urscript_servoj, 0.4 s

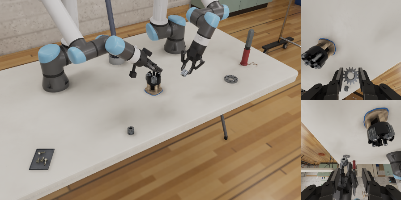R joints 9 6 120 138 40 -75, 495 -28 222, 1 77 -64, -100 1 0, 46. L joints 5 7 112 117 67 -57, 521 151 170, -7 -39 -92, 88 42 -24, 31. Camera 1531 -727 985, -66 43 -61, 54 84 1
servoj([0.1596, 0.1068, 2.0940, 2.4026, 0.7060, -1.3140]) # right
rq_move(118) # right
servoj([0.0887, 0.1157, 1.9617, 2.0345, 1.1727, -1.0023]) # left
rq_move(161) # left

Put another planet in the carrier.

servoj([0.1601, 0.1066, 2.0938, 2.4030, 0.7074, -1.3131]) # right
servoj([0.0303, 0.0326, 2.0920, 2.1528, 0.8557, -1.3514]) # left
rq_move(196) # left
